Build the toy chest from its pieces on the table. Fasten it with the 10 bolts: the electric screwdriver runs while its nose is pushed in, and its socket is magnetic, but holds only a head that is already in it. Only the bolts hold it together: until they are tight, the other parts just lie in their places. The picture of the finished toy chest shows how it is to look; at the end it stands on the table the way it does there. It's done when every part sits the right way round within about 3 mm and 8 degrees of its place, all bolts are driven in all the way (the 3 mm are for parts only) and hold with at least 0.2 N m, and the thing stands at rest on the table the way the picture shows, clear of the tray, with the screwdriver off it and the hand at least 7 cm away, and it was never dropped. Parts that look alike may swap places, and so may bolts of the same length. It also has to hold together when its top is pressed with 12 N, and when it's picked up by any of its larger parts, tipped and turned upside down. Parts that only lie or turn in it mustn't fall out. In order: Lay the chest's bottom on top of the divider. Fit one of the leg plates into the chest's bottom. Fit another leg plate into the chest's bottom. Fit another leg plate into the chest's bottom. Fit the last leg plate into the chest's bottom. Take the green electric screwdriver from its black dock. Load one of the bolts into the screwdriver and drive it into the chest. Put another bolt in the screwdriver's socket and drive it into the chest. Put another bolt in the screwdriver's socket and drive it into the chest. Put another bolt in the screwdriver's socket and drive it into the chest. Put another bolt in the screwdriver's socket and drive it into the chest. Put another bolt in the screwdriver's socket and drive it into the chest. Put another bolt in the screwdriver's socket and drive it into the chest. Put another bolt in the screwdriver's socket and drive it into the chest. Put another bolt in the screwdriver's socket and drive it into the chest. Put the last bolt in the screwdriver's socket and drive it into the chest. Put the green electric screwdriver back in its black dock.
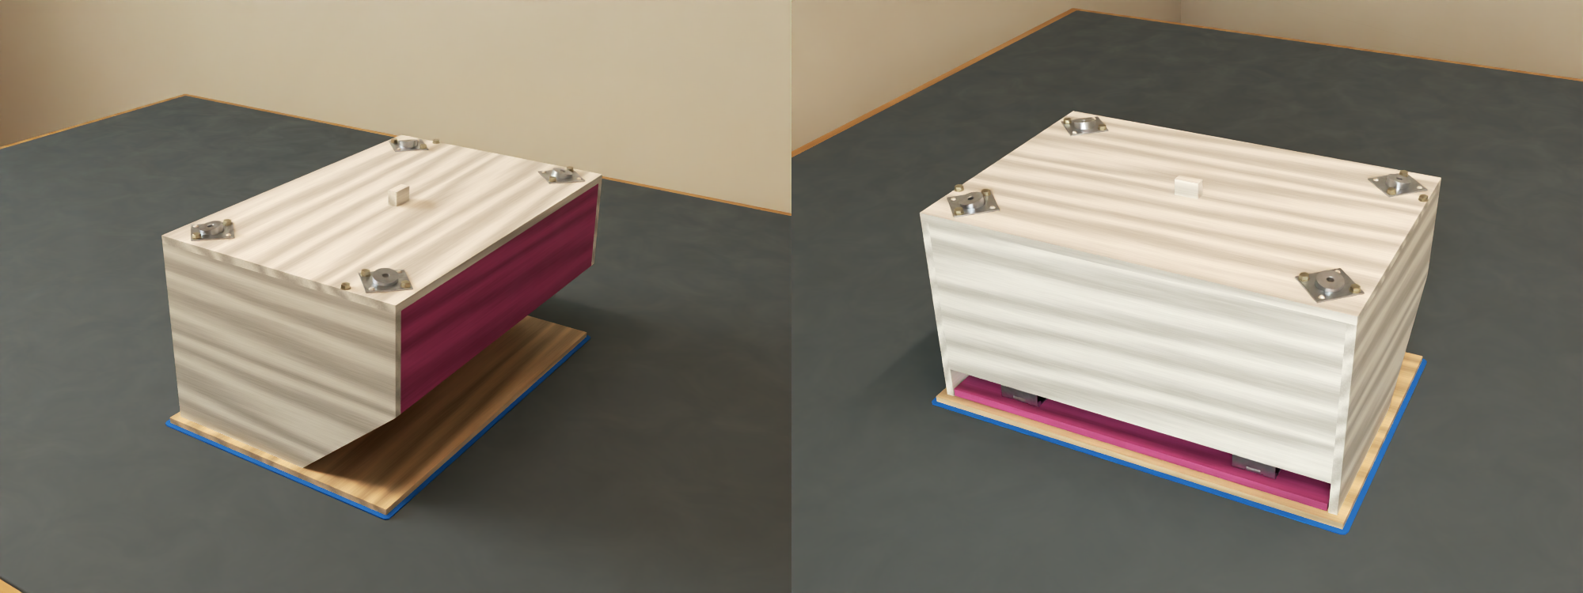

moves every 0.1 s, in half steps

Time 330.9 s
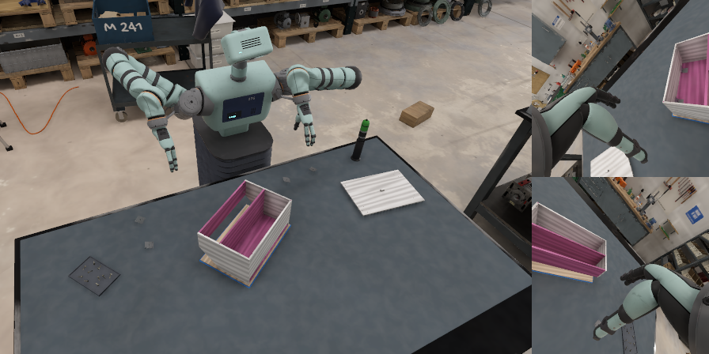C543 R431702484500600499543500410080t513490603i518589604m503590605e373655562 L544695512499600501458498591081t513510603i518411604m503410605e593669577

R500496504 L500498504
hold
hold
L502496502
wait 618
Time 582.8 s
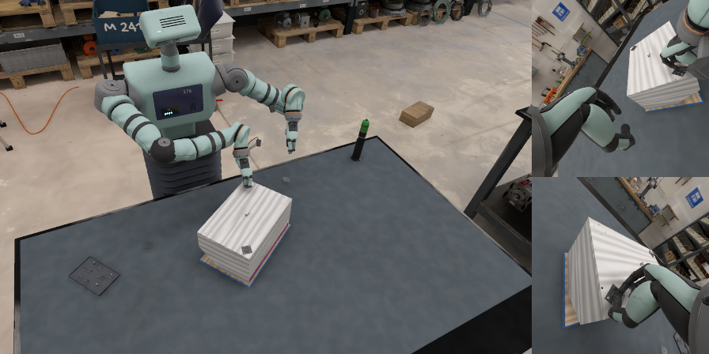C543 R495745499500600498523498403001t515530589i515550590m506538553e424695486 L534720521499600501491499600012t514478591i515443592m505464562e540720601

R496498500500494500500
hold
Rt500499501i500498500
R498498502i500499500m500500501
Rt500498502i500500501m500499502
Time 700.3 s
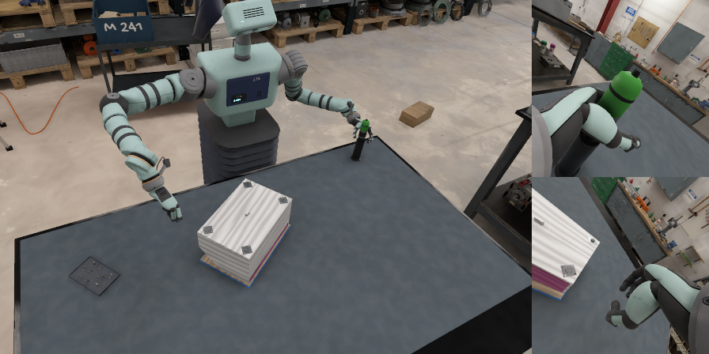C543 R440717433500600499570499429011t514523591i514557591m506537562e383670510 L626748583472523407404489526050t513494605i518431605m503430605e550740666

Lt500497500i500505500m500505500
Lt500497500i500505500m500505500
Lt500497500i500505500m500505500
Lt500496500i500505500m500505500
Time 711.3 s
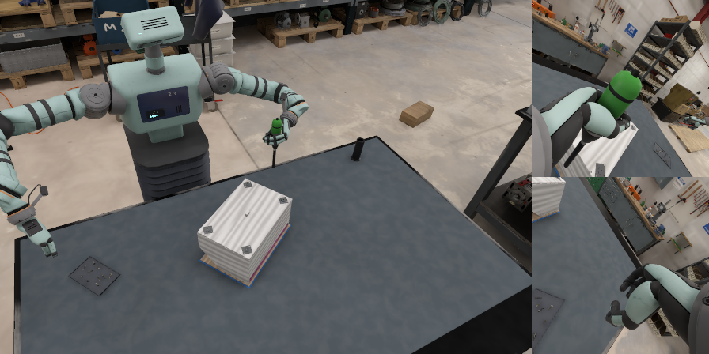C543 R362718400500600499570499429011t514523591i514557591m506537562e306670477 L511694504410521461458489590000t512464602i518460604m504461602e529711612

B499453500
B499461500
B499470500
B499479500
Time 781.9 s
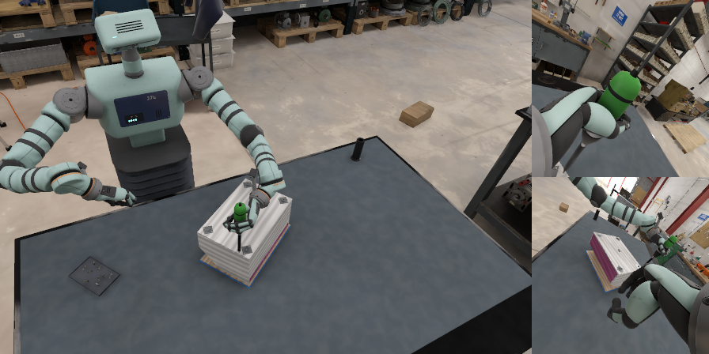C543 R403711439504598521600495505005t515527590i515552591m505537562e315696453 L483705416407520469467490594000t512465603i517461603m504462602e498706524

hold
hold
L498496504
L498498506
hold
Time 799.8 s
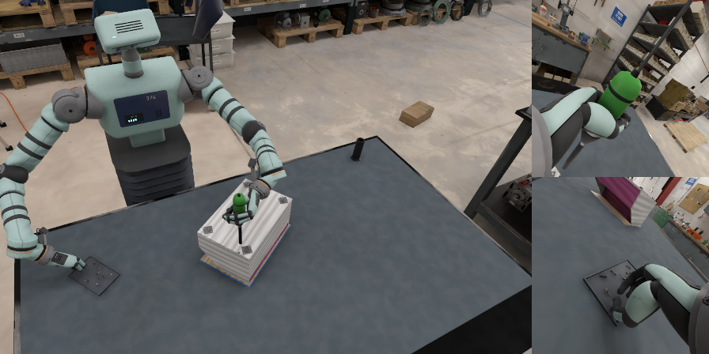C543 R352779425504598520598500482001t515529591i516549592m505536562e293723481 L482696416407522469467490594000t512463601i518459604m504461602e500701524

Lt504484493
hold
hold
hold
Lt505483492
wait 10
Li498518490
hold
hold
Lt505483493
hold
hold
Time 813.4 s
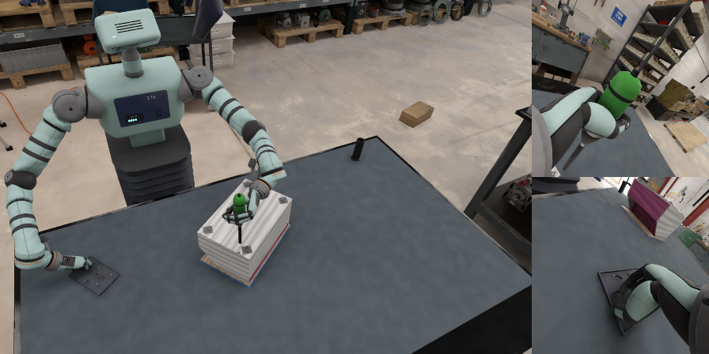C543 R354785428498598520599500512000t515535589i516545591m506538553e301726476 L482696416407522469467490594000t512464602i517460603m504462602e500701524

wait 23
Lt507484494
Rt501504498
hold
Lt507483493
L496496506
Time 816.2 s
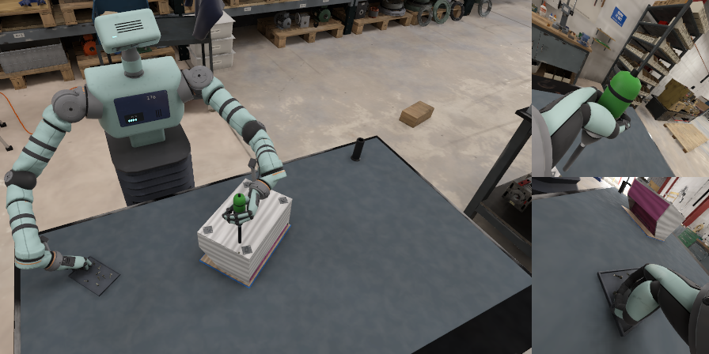C543 R354785428498598520599500512000t515534589i516545591m506538553e301726476 L482696416407522469467490594000t512465603i517460603m504462602e500701524

R498496502 L490498508496502496500
R498492504 L484500514492506492500
R500486504 L474502523490510490500
R504478502 L463504531486512486500
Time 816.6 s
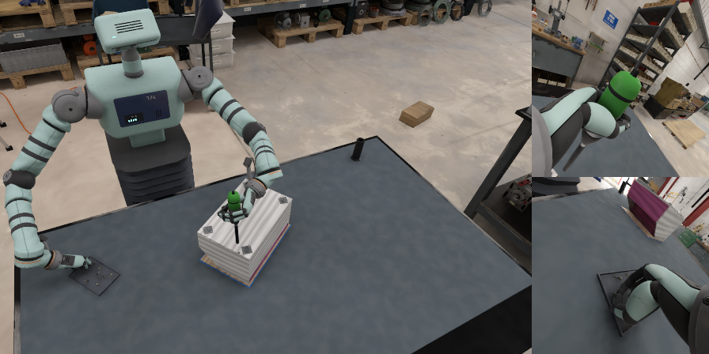C543 R354784428498598520599500512000t515534589i516545591m506538553e300725477 L479697418407525472470496595000t512465603i517460603m504462602e501704526

R508470500t500504498 L453508537480516482500
R514462500 L447510539476518483500
R520456500 L443510539476520481500
R526454499 L439510539476522481500
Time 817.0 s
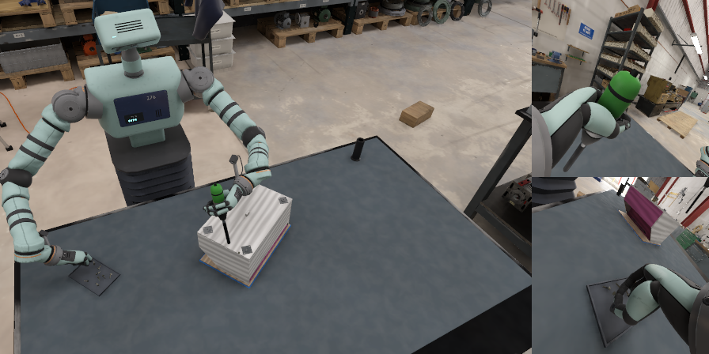C543 R358776427498598520599500512000t515534589i516545591m506538553e299722475 L465700427408534479485518597000t512465603i517460603m504462602e500712530

R528456497 L439508541476520481500
R530456495500502500500 L439506541476520479500
R530456495 L437508541476522479500
R530456497 L439510543476522481500
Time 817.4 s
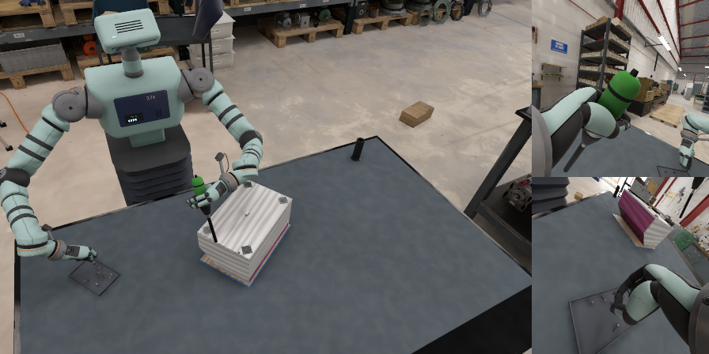C543 R364767426498598520599500511000t515534589i516545591m506538553e301719471 L452703436412545485503537593000t513465603i517460603m504462602e498719533

R528456497 L441510545476520481500
R528456497 L441510545476520481500
R528454499500502498500 L441512543476520479500
R530454499 L439512543476522479500
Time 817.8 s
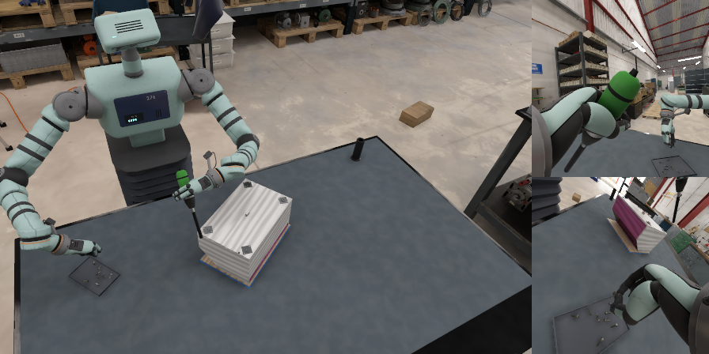C543 R371758425498598520600500510000t515534589i516545591m506538553e302716468 L439707446418555488523552582000t513465603i517460603m504462602e495725536

R530454497 L437510543476522481500
R530456497 L439510543476520481500
R530456501500502500500 L439510545476520479500
R530454501 L439508545476520479500
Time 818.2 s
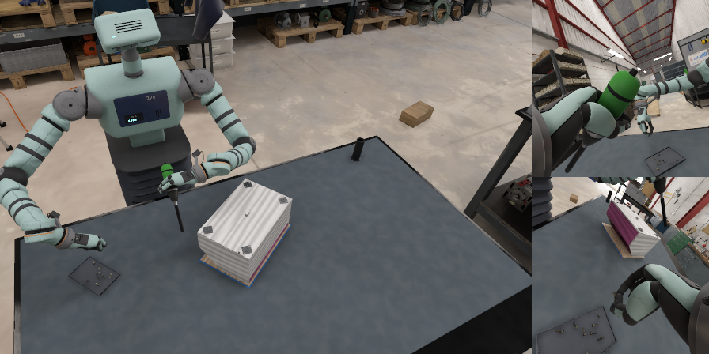C543 R378748424498598520600500509000t515534589i516545591m506538553e305712464 L425710455425565488542561567000t513465603i517460603m504462602e491729537

R532454499 L439508543476520481500
R532454497 L441510543476520481500
R530454497 L441510543476520479500
R530456497500502500500 L441508543476520479500
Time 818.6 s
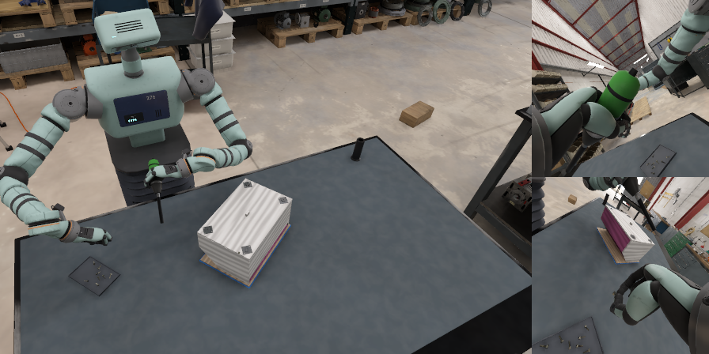C543 R384739423498598520600500509000t515534589i516545591m506538553e309708460 L412714464434574485561564547000t513465603i517460603m504462602e488732537

R530456499 L441506545476520481500
R528456499 L443508545476520481500
R528456499 L445510543476520481500e478508488
R530456499 L449510539480518482500
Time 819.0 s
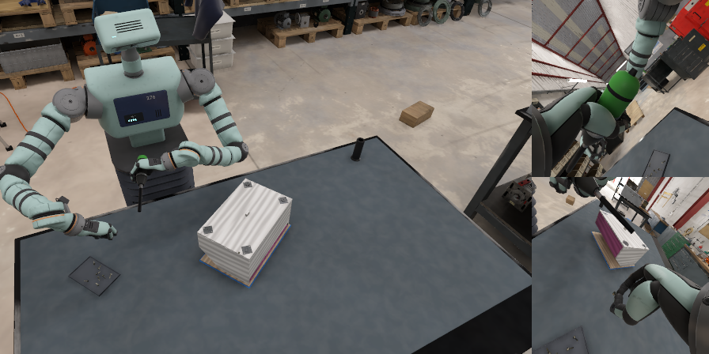C543 R391730422498598520600500508000t515534589i516545591m506538553e314703456 L399717473443579479575561526000t513465603i517460603m504462602e484733535

R530454499500502500500 L455508533482514484500
R532454497 L465504527486512488500
R534456497 L478502518492508492500
R534456499 L488498512496504494500
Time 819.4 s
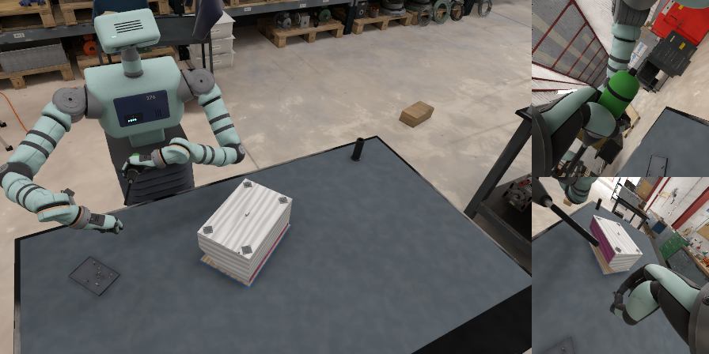C543 R398721421498598521600500507000t515534589i516545591m506538553e320698452 L392719477447582476581557514000t513465603i517460603m504462602e481734533

R530456499
R528460499498502498500 Lt506482492
R524466499
R518472502500502500500
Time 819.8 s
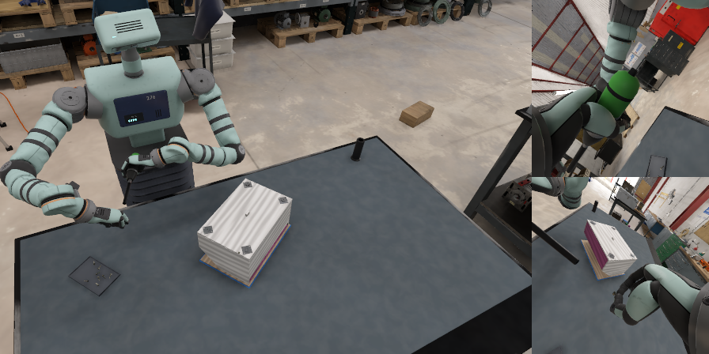C543 R403713420499598520600500506000t515534589i516545591m506538553e325693450 L392719478448582476582556514000t513465602i517460603m504462602e481734533

R512480502
R506488502 L500496504498500500500
hold
hold
hold
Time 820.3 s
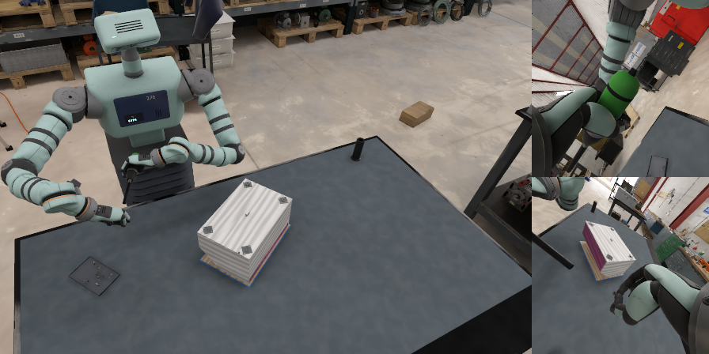C543 R405711420499598520600500506000t515534589i516545591m506538553e327692449 L392719478448582475582556514000t513465602i517460603m504462602e481734533

hold
hold
hold
hold
hold
hold
hold
hold
hold
hold
hold
hold
hold
Lt506483493
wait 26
Li498520488
R500496506 L502496502500500498500
R500494510 L504496502500500494500
R498496514 L504496502498502488500
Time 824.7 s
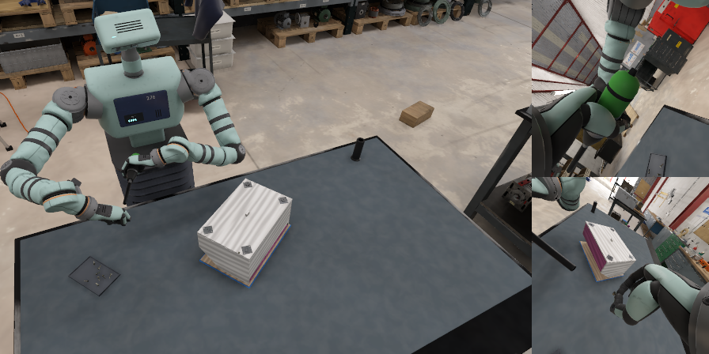C543 R405711421499598520600500506000t515534589i516545591m506538553e326692450 L393719478450583476583554513000t513465603i517460603m504462602e481733532

R496498522 L506498502496502480500
R497498528 L508502502495502474500
R495498530 L510504502493502472500
R495498530 L508502502493500474500
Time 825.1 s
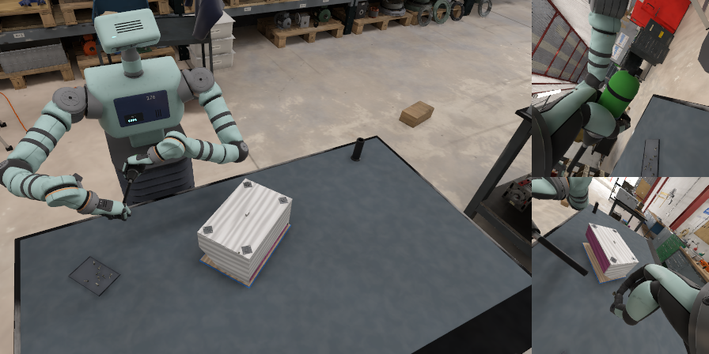C543 R403712426499598520600500506000t515534589i516545591m506538553e323693450 L395721477466590472592538510000t513465603i517460603m504462602e484726527

R497496530 L506500504496500482500
R499496530 L504496504498500490500
R499496532
R499496530 L502496502500500498500
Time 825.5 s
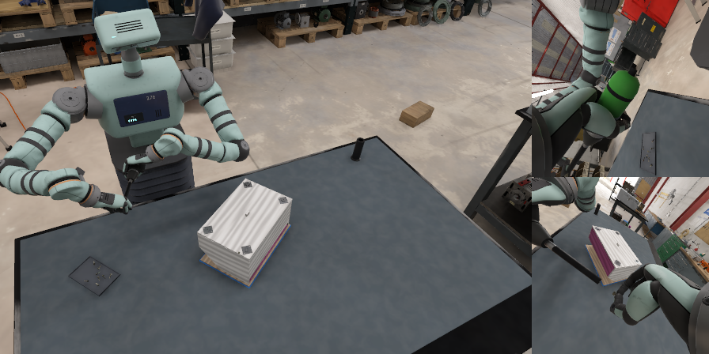C543 R403711432499598520600500506000t515534589i516545591m506538553e319693451 L395722477472591471594532510000t513465603i517460603m504462602e485723525

R501498528
R501498524
R500496518 L500494504
R500496512e504508500
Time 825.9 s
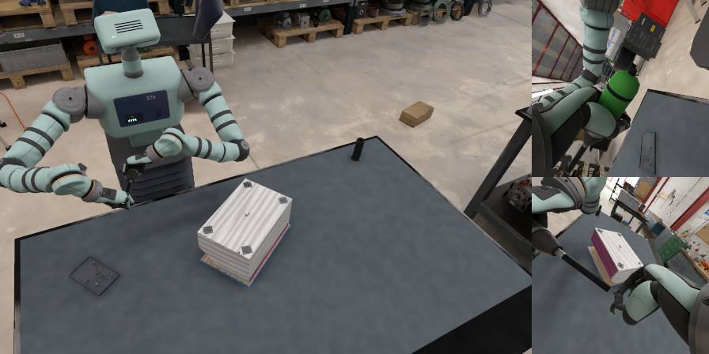C543 R403711436499598520600500506000t515534589i516545591m506538553e317694452 L395722477472592471594532510000t513465603i517460603m504462602e485723524

R500498510
hold
R500496504
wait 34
R500496506
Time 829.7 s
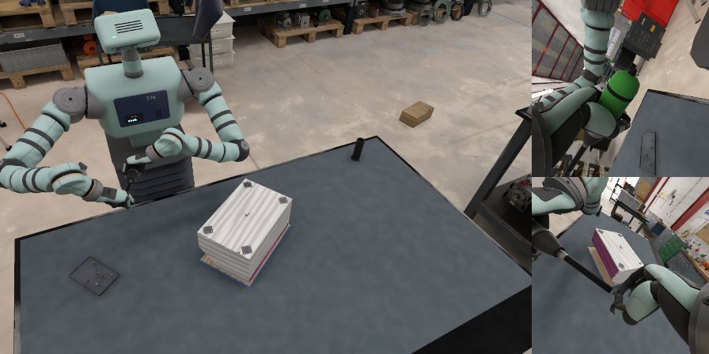C543 R403712437499598520600500506000t515534589i516545591m506538553e317695452 L395722477472592471594532510000t513465603i517460603m504462602e485723524

R500494510500500496500
R500496510
R500498508
hold
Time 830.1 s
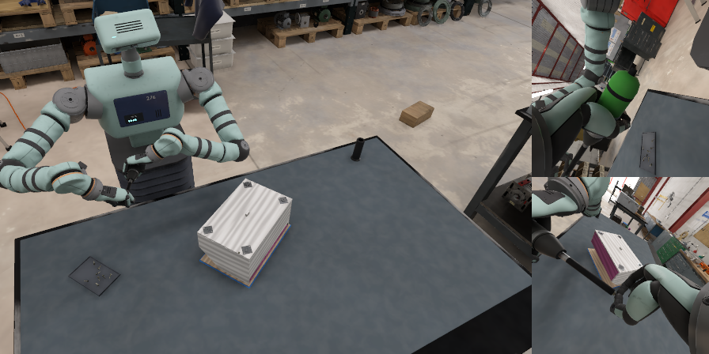C543 R403711438501598520600498506000t515534589i516545591m506538553e316695453 L395722477472592471594532510000t513465603i517460603m504462602e485723524

R498496504
hold
hold
R502498504
hold
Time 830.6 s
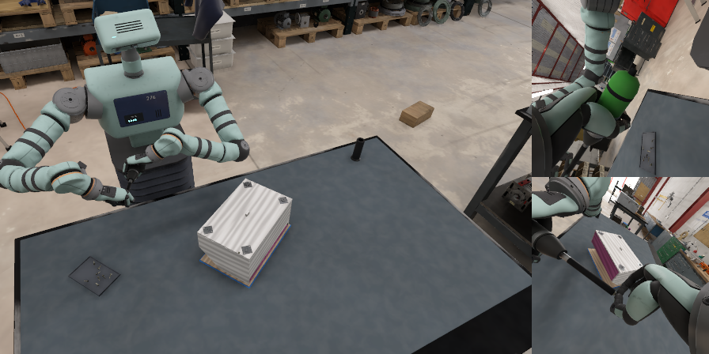C543 R403711438501598520600498506000t515534589i516545591m506538553e316695453 L395722477472592471594532510000t513465603i517460603m504462602e485723524

R502496504500500498500
R500496504500498494500
R498496504500498492500
R498496502500500492500
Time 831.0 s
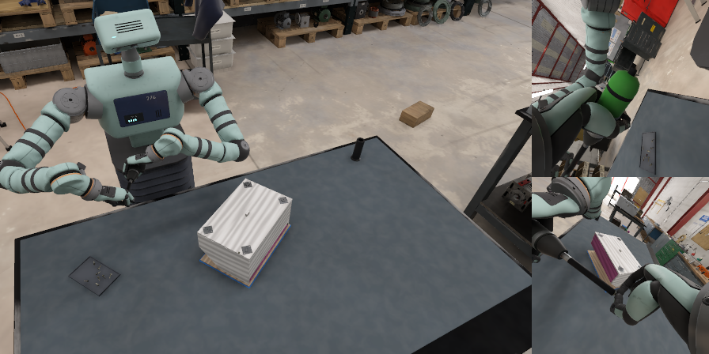C543 R403711438504598520600495507000t515534589i516545591m506538553e315697453 L395722477472592471594532510000t513465603i517460603m504462602e485723524

R498496502500500494500
R500498504500500494500
R502496504500500498500
R504496504500500506500
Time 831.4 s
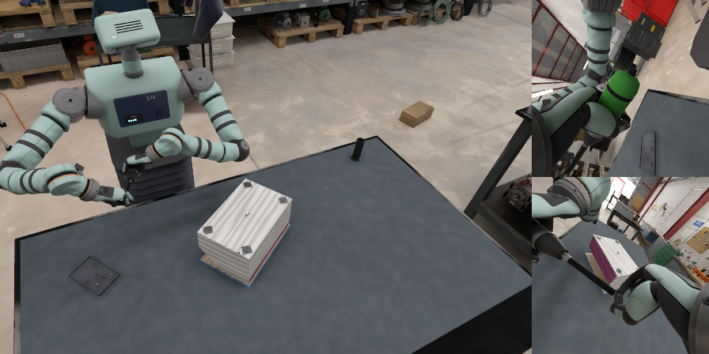C543 R403711438508598521599490507000t515534589i516545591m506538553e314698454 L395722477472592471594532510000t513465603i517460603m504462602e485723524

R502498504500500512500
R500496504498502512500
R500496502498502510500
R500496504498500510500
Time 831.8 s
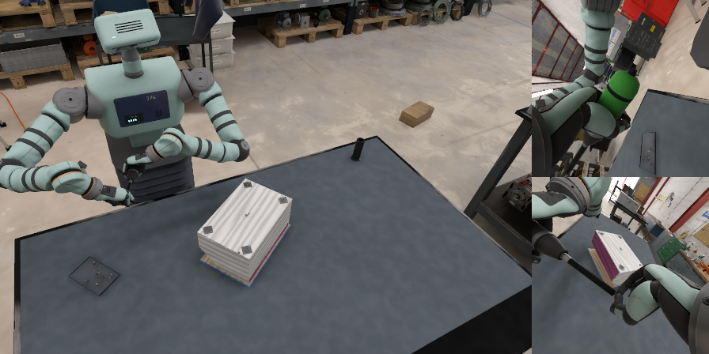C543 R403711439501598520600498506000t515534590i516545591m506538553e316695453 L395722477472592471594532510000t513465603i517460603m504462602e485723524

R500496504498500512500
R502496502500500512500
R502496502500500504500
R502496502500500494500
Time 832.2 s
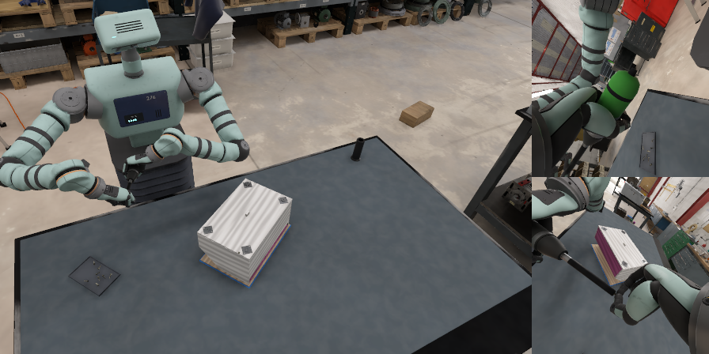C543 R403711439494598520600505506000t515534590i516545591m506538553e318692452 L395722477472592471594532510000t513465603i517460603m504462602e485723524

R500496504500500490500 L500496504
R498496504500500488500
hold
hold
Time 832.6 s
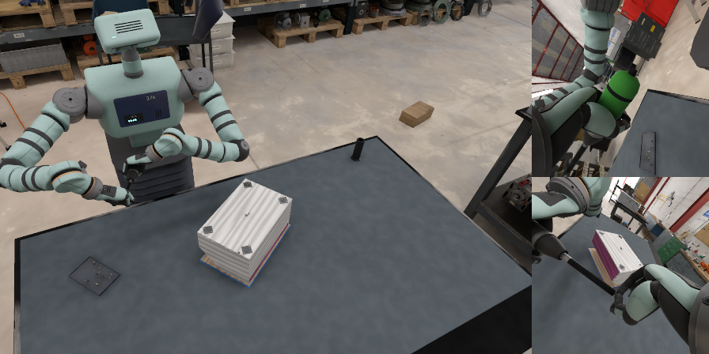C543 R402711439500598520600498506000t515534590i516545591m506538553e316695453 L395722477472592471594532510000t513465603i517460603m504462602e485723524

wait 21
Rt500503498i501497498
Rt500501499i500499499
Rt500499500i500501500
Rt500498500
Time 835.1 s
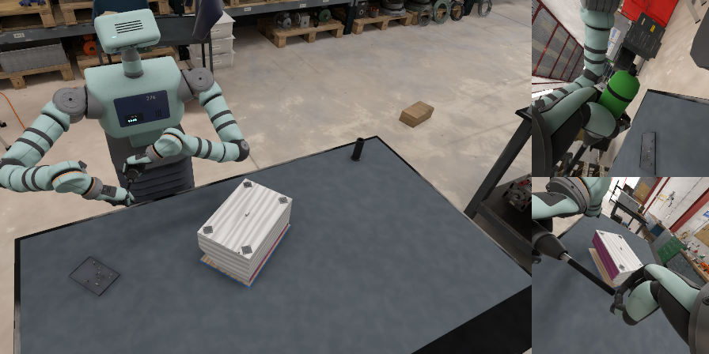C543 R403711439500598520600498506000t515534589i516545591m506538553e316695453 L395722477472592471594532510000t513465603i517460603m504462602e485723524

Rt500497500i500502500
Rt500497500i500503500
Rt500495500i499505500m500499504
Rt500496501i499504501m500499506
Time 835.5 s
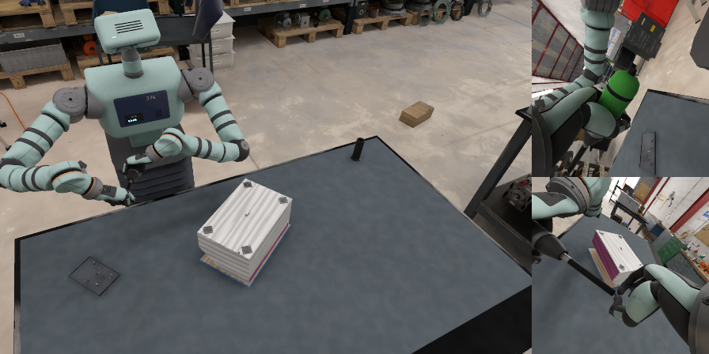C543 R403711439500598520600498506000t515531590i516548591m506538554e316695453 L395722477472592471594532510000t513465603i517460603m504462602e485723524

Ri499503501m500498506
Rt500498501m500500505
Rm500500504
hold
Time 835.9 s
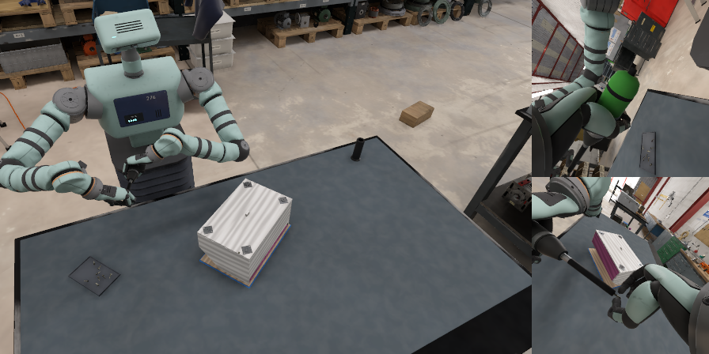C543 R403711439500598520600498506004t515527591i515551592m506536561e316695453 L395722477472592471594532510000t513465603i517460603m504462602e485723524

hold
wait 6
L500496506
L500496510
L500496514e498508506
